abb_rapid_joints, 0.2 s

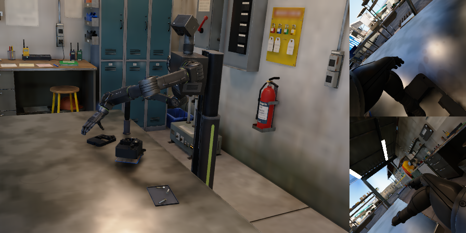R joints -17 12 57 92 119 -58 -8, 359 -503 151, 76 64 6, 63 -76 16, 81, tips 13 -11 103, 17 86 105, 3 90 105, -10 90 102, -24 88 86. L joints 79 30 -106 81 43 -69 100, 617 182 62, 1 0 -100, -85 -52 -1, 81, tips 13 25 94, 18 -105 94, 4 -105 95, -11 -106 92, -25 -102 74. Torso joints 714. Base. Camera 650 1998 699, -25 -93 -28, -97 24 6
T_ROB_R: MoveAbsJ [-16.7,12.2,57.0,91.7,118.7,-57.6,-8.0], vmax, fine, tool0;
T_ROB_R: g_MoveTo 80.6;
T_ROB_R: Set_thumb [13.2,-10.6,103.2];
T_ROB_R: Set_index [17.2,85.6,105.3];
T_ROB_R: Set_middle [3.3,89.6,105.1];
T_ROB_R: Set_ring [-10.4,90.0,102.0];
T_ROB_R: Set_little [-23.8,88.1,85.6];
T_ROB_L: MoveAbsJ [79.0,30.4,-105.8,81.3,42.9,-69.4,100.4], vmax, fine, tool0;
T_ROB_L: g_MoveTo 80.6;
T_ROB_L: Set_thumb [12.7,24.7,94.4];
T_ROB_L: Set_index [17.7,-104.8,94.1];
T_ROB_L: Set_middle [3.6,-105.1,94.6];
T_ROB_L: Set_ring [-10.7,-105.8,92.3];
T_ROB_L: Set_little [-24.6,-101.6,74.2];
Set_torso [714.2];
Set_base [0.0,0.0,0.0];

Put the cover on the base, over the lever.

T_ROB_R: MoveAbsJ [-16.7,12.2,56.9,91.8,118.7,-57.6,-7.9], vmax, fine, tool0;
T_ROB_R: Set_thumb [13.1,-10.8,103.6];
T_ROB_R: Set_index [17.3,89.1,103.7];
T_ROB_R: Set_middle [3.5,90.1,105.2];
T_ROB_R: Set_ring [-10.9,89.9,102.4];
T_ROB_R: Set_little [-23.1,88.0,85.6];
T_ROB_L: MoveAbsJ [79.6,34.1,-106.8,85.8,41.1,-62.6,92.8], vmax, fine, tool0;
T_ROB_L: Set_thumb [13.7,-1.3,104.4];
T_ROB_L: Set_index [16.7,-90.8,100.1];
T_ROB_L: Set_middle [3.6,-96.1,97.6];
T_ROB_L: Set_ring [-10.8,-105.1,92.2];
T_ROB_L: Set_little [-25.1,-101.6,74.2];
Set_base [0.0,-0.3,0.0];
